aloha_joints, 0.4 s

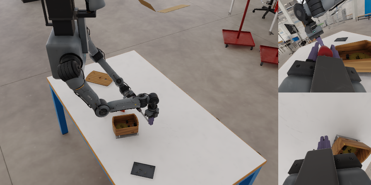R joints 22 -1 -20 70 14 -96 59, 533 -157 881, -4 -12 -99, -81 -58 10, 2. L joints 14 29 -59 76 -8 42 -9, 425 -9 934, 35 -93 11, -78 -35 -52, 39. Torso joints 569. Base. Camera 326 -1477 2277, 7 76 -64, 100 -7 3
[0.244, 0.506, -1.031, 1.318, -0.133, 0.733, -0.155, 0.42, 0.388, -0.013, -0.356, 1.221, 0.237, -1.670, 1.034, 0.02, 0.569, 0.000, 0.000, 0.000]

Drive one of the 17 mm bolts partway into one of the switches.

[0.249, 0.496, -1.033, 1.304, -0.133, 0.739, -0.157, 0.00, 0.388, -0.013, -0.356, 1.220, 0.237, -1.669, 1.034, 0.00, 0.569, 0.000, 0.000, 0.000]
